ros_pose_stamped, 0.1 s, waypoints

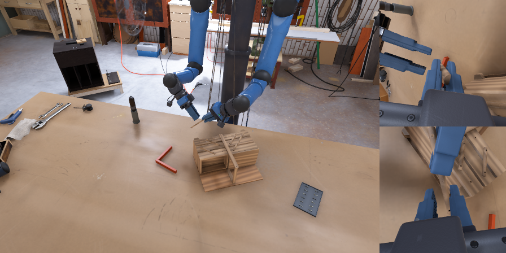R 516 -122 206, 24 66 -71, 94 3 35, 22. L 519 -71 206, -17 -73 -67, 7 66 -74, 9. Base. Camera 1397 104 948, -72 -21 -67, -27 96 -1
right_pose: {position: {x: 0.5159, y: -0.1225, z: 0.2060}, orientation: {x: -0.595, y: -0.707, z: -0.358, w: 0.130}}
right_gripper: {position: 0.0221}
left_pose: {position: {x: 0.5186, y: -0.0706, z: 0.2063}, orientation: {x: -0.068, y: -0.910, z: 0.404, w: 0.062}}
left_gripper: {position: 0.0086}
base: {forward: 0.0000, left: 0.0000, turn_left: 0.000}

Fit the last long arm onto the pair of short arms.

right_pose: {position: {x: 0.5198, y: -0.1170, z: 0.1990}, orientation: {x: -0.595, y: -0.707, z: -0.358, w: 0.130}}
left_pose: {position: {x: 0.5180, y: -0.0705, z: 0.2062}, orientation: {x: -0.068, y: -0.911, z: 0.401, w: 0.064}}
left_gripper: {position: 0.0067}
base: {forward: 0.0000, left: -0.0004, turn_left: 0.000}
